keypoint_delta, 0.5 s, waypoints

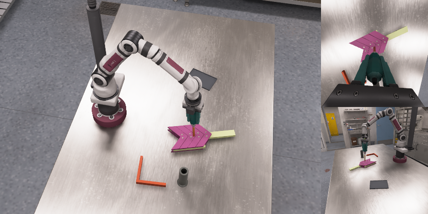R 159 1336 928, 9 100 1, 92 -8 -38, 30. Camera 1514, 1 80 60, 100 -1 0

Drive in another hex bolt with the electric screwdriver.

R512502503504498484449506507
